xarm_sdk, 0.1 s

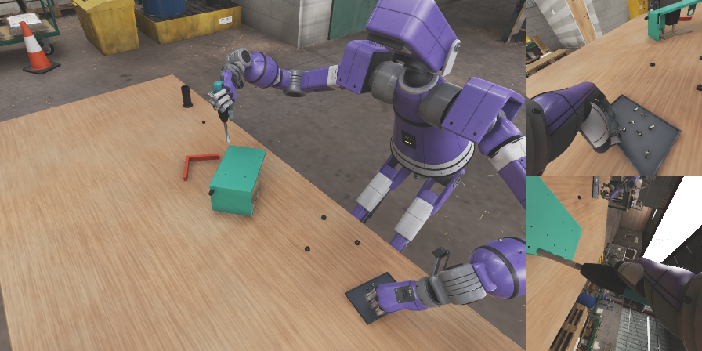R 564 -400 303, 92 -6 -38, 9 99 7, 0, tips 63 97 79, 21 45 90, 5 37 83, -10 30 70. L 481 286 28, -16 -22 -96, -82 57 1, 1, tips 18 -35 106, 18 -58 108, 6 -43 74, -10 -40 66. Base. Camera 998 475 845, -45 -61 -65, -80 60 0
right.set_servo_cartesian([563.6, -400.3, 302.9, 170.1, 67.5, 165.6])
right.set_gripper_position(0)
right.move_thumb(62.9, 96.9, 78.6)
right.move_index(21.2, 44.7, 90.3)
right.move_middle(5.4, 36.6, 82.7)
right.move_ring(-10.3, 29.7, 70.4)
left.set_servo_cartesian([480.7, 285.6, 28.0, 179.6, -16.1, -124.5])
left.set_gripper_position(9)
left.move_thumb(17.6, -34.8, 106.4)
left.move_index(18.4, -58.3, 107.7)
left.move_middle(6.2, -43.3, 73.8)
left.move_ring(-9.8, -40.3, 65.7)
base.move(0.0, 0.0, 0.0)

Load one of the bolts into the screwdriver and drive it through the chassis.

right.set_servo_cartesian([563.3, -400.1, 303.5, 170.2, 67.1, 165.7])
right.move_thumb(64.2, 95.5, 79.6)
right.move_index(21.4, 43.6, 84.0)
right.move_middle(5.3, 37.0, 75.5)
right.move_ring(-11.2, 31.6, 64.5)
left.set_servo_cartesian([480.7, 285.9, 28.2, 179.7, -16.1, -124.3])
left.move_thumb(17.5, -35.4, 105.6)
left.move_index(18.3, -58.5, 107.9)
left.move_middle(6.1, -43.2, 73.9)
left.move_ring(-9.8, -40.3, 65.8)
base.move(0.0, -0.2, 0.0)
